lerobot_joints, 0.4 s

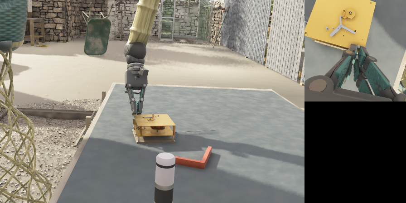R joints 112 20 -2 124 -96 -33 26, 420 -421 74, -27 -39 -88, -82 58 0, 6. Torso joints 813. Camera -398 -1291 428, 69 67 -26, 70 -71 5
{"j1.pos": 112.3, "j2.pos": 19.7, "j3.pos": -2.1, "j4.pos": 124.0, "j5.pos": -96.1, "j6.pos": -32.5, "j7.pos": 26.4, "grip.pos": 5, "t1.pos": 812.5}

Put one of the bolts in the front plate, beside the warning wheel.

{"j1.pos": 112.8, "j2.pos": 20.3, "j3.pos": -2.1, "j4.pos": 124.6, "j5.pos": -96.5, "j6.pos": -31.7, "j7.pos": 27.1, "grip.pos": 0, "t1.pos": 812.5}
